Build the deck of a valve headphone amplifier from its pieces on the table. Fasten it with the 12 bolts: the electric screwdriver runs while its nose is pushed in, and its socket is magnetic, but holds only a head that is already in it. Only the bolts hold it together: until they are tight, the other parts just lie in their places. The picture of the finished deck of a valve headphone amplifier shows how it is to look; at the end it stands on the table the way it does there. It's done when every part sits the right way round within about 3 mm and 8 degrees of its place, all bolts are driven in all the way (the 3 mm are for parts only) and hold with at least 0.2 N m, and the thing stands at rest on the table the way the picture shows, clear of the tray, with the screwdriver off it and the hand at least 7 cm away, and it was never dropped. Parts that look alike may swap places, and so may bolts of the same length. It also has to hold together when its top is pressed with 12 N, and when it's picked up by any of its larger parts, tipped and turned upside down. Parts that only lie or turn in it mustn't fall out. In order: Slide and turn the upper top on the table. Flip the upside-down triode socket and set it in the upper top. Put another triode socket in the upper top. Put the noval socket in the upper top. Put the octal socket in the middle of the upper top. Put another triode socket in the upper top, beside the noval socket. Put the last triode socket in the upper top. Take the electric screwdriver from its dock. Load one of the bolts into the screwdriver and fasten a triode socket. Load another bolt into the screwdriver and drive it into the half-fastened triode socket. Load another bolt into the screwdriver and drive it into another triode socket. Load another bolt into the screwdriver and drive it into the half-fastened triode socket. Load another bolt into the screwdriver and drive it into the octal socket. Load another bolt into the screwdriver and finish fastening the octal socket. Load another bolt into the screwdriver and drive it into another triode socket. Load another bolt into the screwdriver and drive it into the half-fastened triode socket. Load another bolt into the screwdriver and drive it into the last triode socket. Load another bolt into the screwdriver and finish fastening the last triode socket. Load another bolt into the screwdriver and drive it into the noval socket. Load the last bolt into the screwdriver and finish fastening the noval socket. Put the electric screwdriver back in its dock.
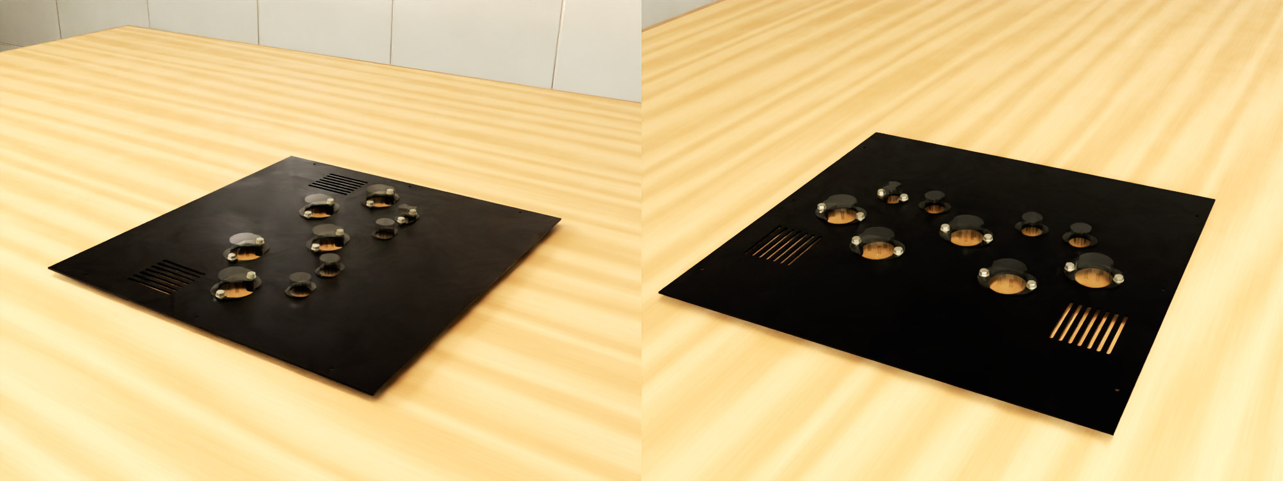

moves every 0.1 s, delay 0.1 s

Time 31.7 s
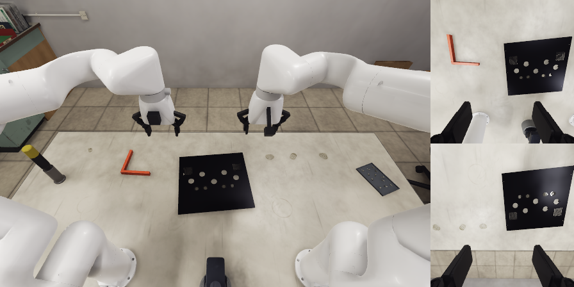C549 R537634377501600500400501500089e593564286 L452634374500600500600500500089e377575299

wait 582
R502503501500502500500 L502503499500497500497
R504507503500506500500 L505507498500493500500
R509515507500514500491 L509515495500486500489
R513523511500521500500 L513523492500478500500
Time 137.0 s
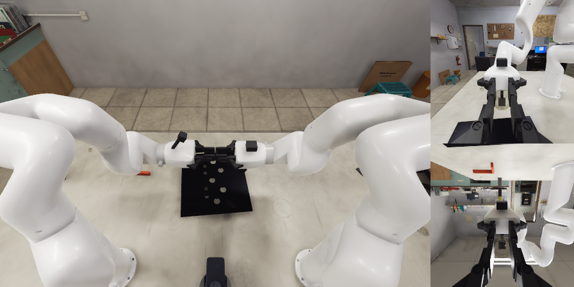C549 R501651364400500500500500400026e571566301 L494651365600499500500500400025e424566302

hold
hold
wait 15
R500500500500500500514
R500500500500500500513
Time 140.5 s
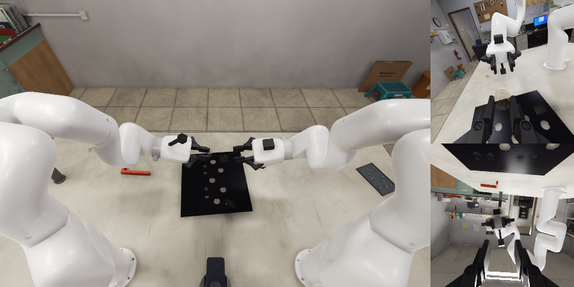C549 R520653366402520500503512401039e582564294 L489657370597525499492526404025e420564298

R552519525515494473500 L506524524525510527500
R550520526514492473500 L506524523523512526500
R551521528513491472500 L507524522523514526500
R550521526512490473500 L506524521521515526500
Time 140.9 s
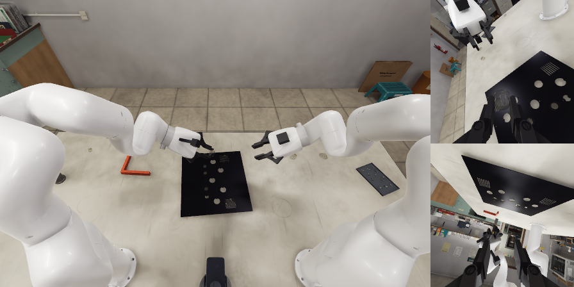C549 R541661376416554500518528406039e586563291 L491666379582557499465549421025e423565298

R551522526512489473500 L507523521519517526500
R550523526511488472500 L506523522517519526500e531510510
R551523528510487472500 L506525521516522527500
R550522527508486472500 L504526520514523527500
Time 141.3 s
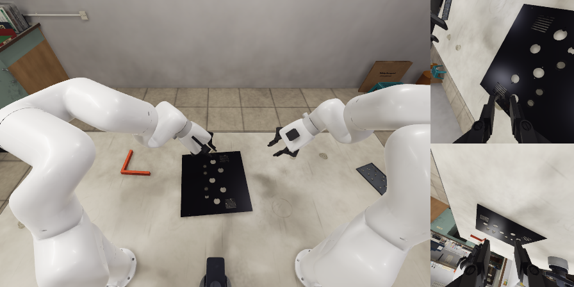C549 R561670386441581500544531416039e581564297 L493675388556583500430548448025e433567302

R550522526507486473500e475508525 L502527518512523526500
R550522527506485472500 L502527511509522524500
R550523526505485473500 L500526505506520522500
R541525523503485474500 L499522502504514515500
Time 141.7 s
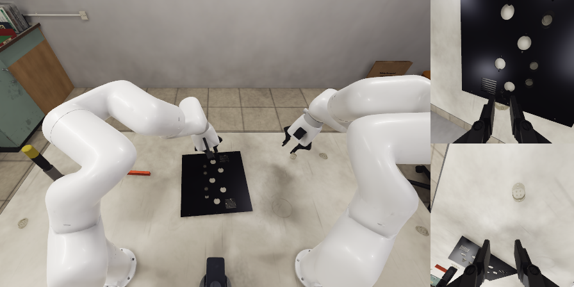C549 R582678397475597499569518430039e572567307 L495686394525597501405524481025e447574307

R530527516501488478500 L498519501502507508500
R514526509501492486500 L498517501501503503500
R508522504501496493500 L500516500500501501500
R502514500 L500510500
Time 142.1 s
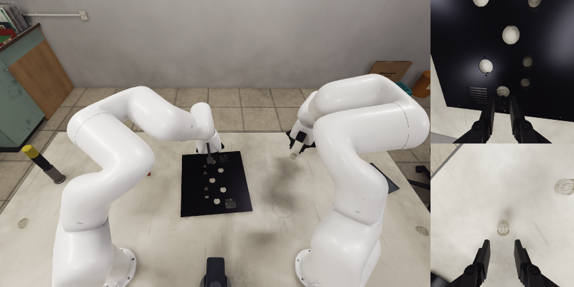C549 R593688403499600500580501441039e563573317 L494693394514599501401514492025e454579309

L499504500
hold
hold
hold
